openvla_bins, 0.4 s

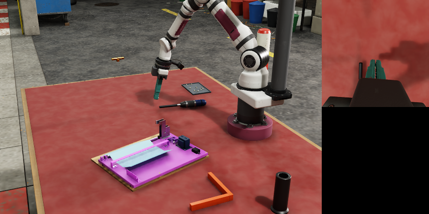R -21 -48 1789, -20 89 41, -18 -45 88, 2. Camera 1456, -2 -92 -38

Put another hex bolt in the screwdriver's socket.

124 151 109 130 119 131 0
